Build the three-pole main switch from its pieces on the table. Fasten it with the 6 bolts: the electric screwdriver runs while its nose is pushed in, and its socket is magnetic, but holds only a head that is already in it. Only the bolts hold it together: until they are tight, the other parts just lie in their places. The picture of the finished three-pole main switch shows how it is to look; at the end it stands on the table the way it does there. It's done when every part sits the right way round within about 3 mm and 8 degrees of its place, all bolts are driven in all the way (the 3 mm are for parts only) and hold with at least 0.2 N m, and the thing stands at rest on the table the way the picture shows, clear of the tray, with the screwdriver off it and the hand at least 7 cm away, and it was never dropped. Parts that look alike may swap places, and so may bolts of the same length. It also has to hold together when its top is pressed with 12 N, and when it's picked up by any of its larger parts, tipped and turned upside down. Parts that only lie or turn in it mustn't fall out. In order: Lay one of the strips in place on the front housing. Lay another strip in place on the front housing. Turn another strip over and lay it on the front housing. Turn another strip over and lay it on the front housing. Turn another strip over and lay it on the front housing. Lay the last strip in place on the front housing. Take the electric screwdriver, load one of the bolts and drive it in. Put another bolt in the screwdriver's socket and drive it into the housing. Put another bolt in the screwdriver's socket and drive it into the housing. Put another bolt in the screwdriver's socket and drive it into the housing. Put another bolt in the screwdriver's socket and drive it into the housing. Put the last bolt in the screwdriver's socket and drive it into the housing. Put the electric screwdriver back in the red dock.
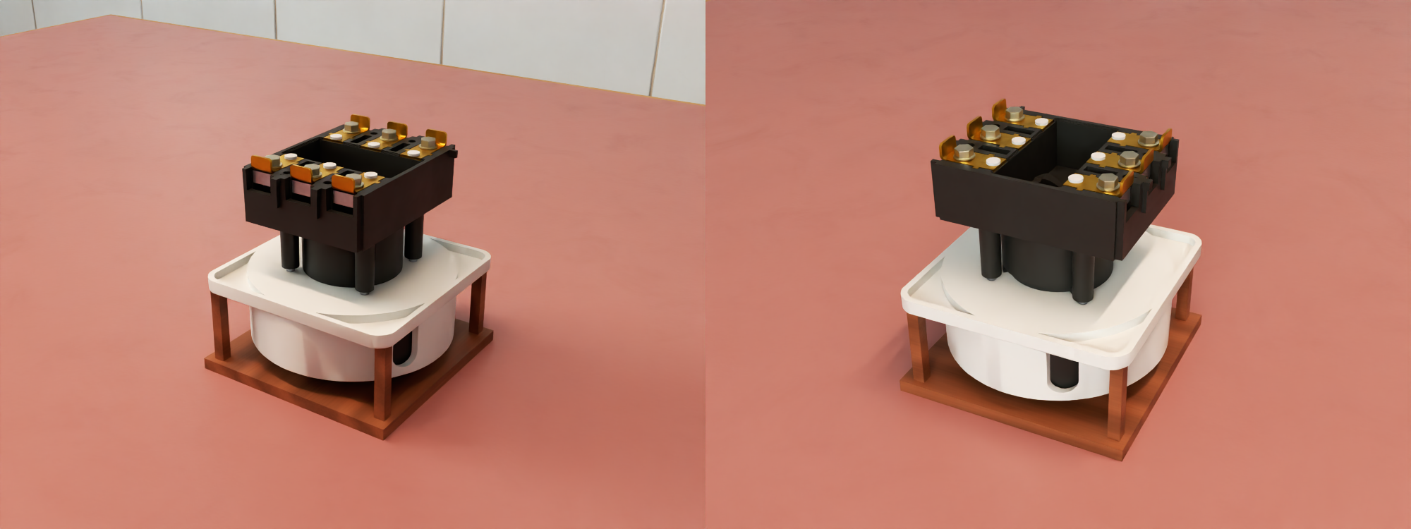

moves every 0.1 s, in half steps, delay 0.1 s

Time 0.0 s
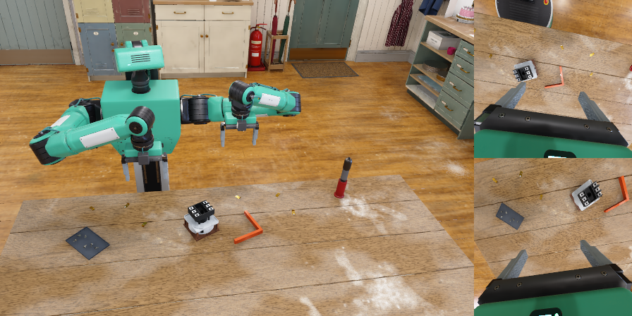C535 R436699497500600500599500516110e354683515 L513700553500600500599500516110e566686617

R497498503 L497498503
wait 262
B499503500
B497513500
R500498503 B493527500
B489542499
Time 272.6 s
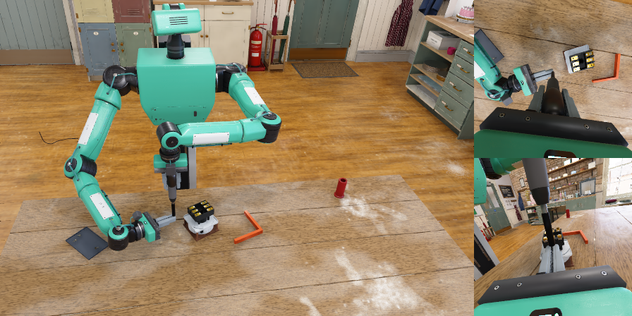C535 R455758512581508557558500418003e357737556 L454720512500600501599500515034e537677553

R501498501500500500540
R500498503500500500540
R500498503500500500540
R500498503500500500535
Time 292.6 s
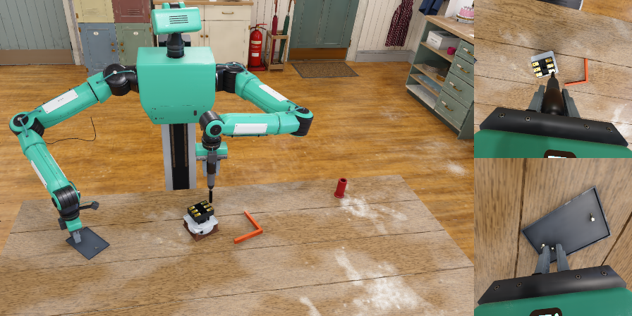C535 R360788507500600500555501416013e304703575 L488718530500600501599500516034e570680571

R491500494
R494504497
hold
R499500501
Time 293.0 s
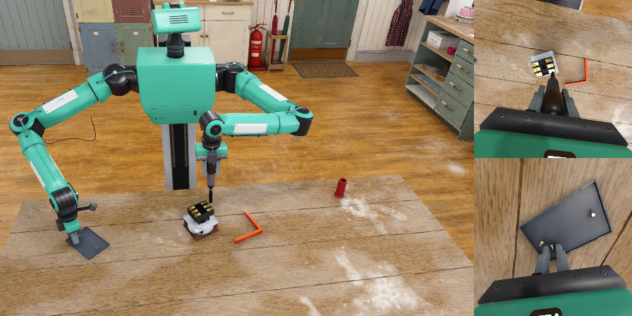C535 R358788506500600500555500416013e304703575 L488718530500600501599500516034e570680571

hold
hold
R500498503
R500498503499500501487
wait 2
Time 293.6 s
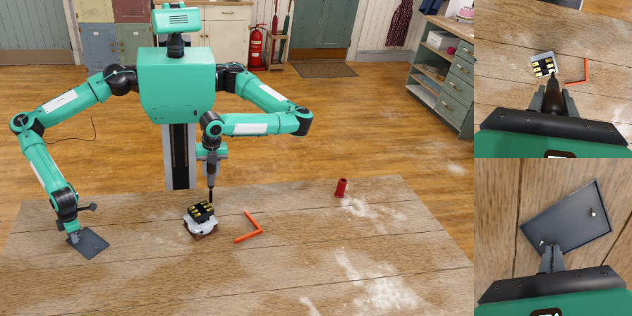C535 R358788506499600500555500416003e304703576 L488718530500600501599500516034e570680571

hold
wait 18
R501490501 L494494500
R503476503 L483492494
R514460503503500494500 L463486483
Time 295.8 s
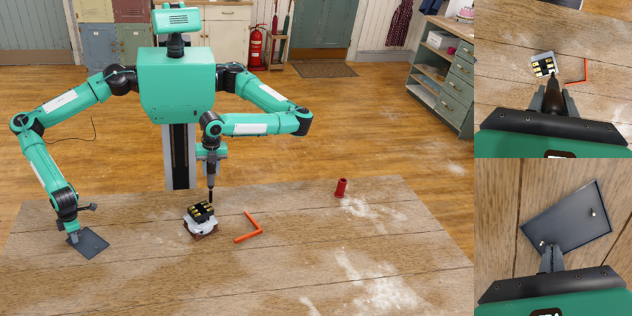C535 R358788506499600500555500416003e304703576 L488718530500600501599500516034e570680571

R533452504507500487500 L446482472e447482462
R562456505514500480500e515502479 L426478464e433458454
R588470508520500472500 L414478459
R602482511524498467500 L414484459
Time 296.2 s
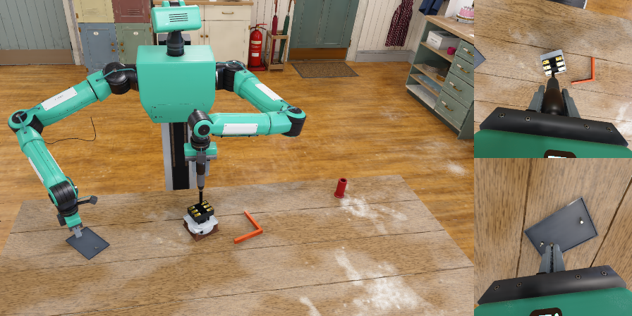C535 R365779506508600505555500416003e305700574 L477715524500600501599499516034e559675563

R603478509524498465500 L421492461
R603482512524498465500 L436510471
R602482511524500465500 L452524478
R603482509524500465500 L469526486
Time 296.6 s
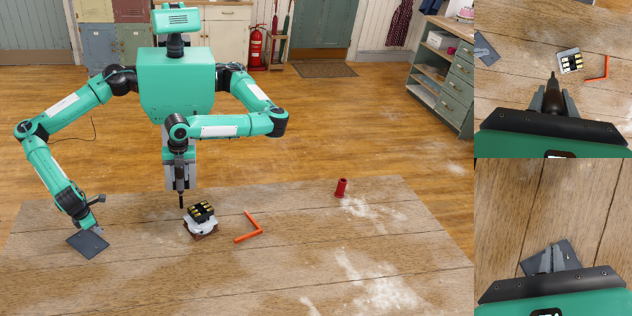C535 R386776508531592522556501417003e312707568 L460715515500600501599499516034e543673555

R603482509524500465500 L483522492
R603482509524498467500 L491512497
R602478508522498466500
R602476508524500465500
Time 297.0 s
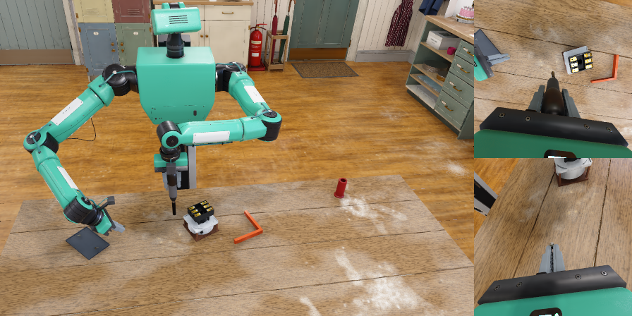C535 R407773509553576538557502418003e322715562 L455720513500600501599500516034e538675553

R600476509524500465500 L501496504
R602476508522500466500
R602476505522500466500
R596478505522500466500
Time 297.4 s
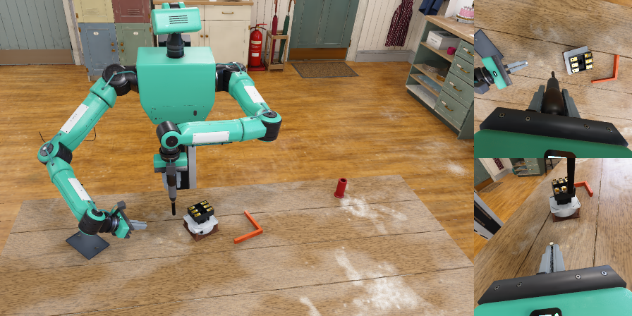C535 R429768510569553549557501418003e336724557 L454720513500600501599500516034e538675553

R589480507521500467500
R576482511517502474500
R562484517511502483500
R545488520506500491500
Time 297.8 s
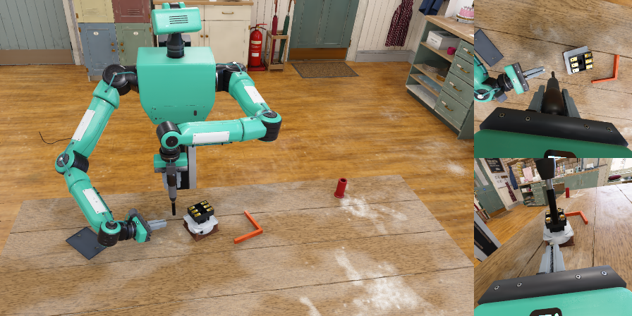C535 R448764511578528556558501418003e350732555 L454720513500600501599500516034e538675553

R531492520
R518496513
hold
hold
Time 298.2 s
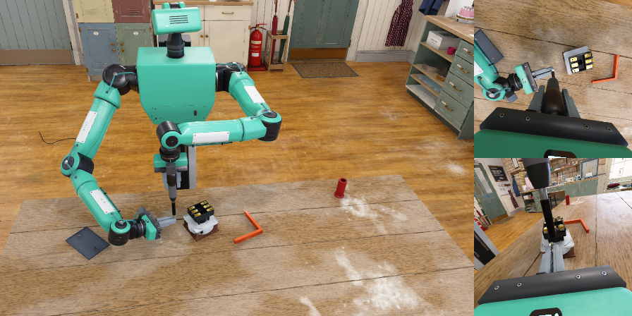C535 R455763514579523556558500418003e354734556 L454720513500600501599500516034e538675553

R500498503
hold
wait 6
R500494500
R500490494
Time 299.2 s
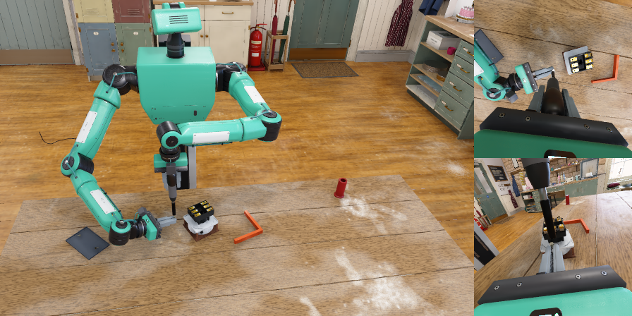C535 R455763515579523556558501418003e354735556 L454720513500600501599500516034e538675553

R500486494499500499500
R503482497
R503482500e500490492
R501482501
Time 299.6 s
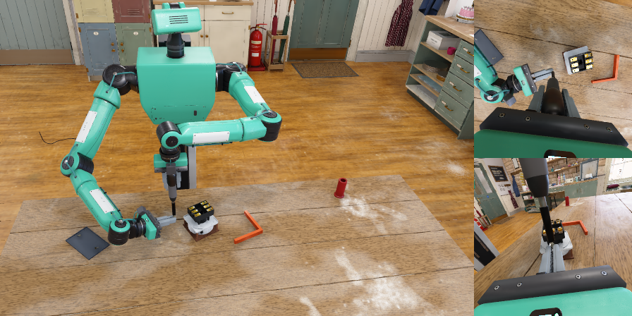C535 R455760513579523556558500418003e354734555 L454720513500600501599500516034e538675553

R500484503
R500486503
R500488503
R501490501
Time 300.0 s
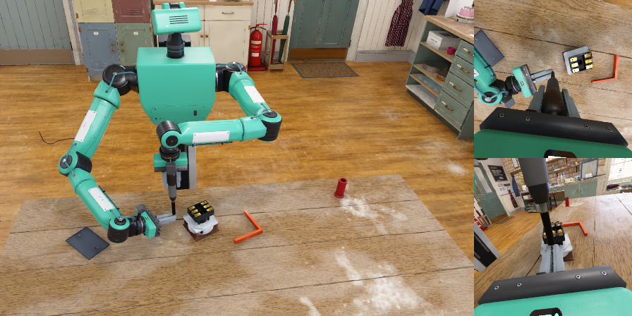C535 R455758513579524556558500418003e353732554 L454719513500600501599500516034e538675553

R503490503
R501490504
R501490504503500494500
R500492503510500487500
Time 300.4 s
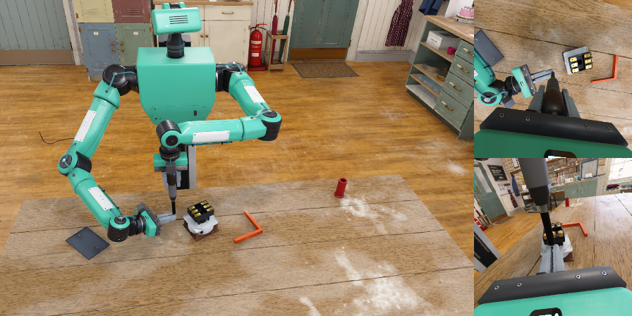C535 R455757513579523556558500418003e352732554 L454719513500600501599500516034e537675553

R501492501513500482500
R503490503513500482500
R503490503510500487500
R501492504
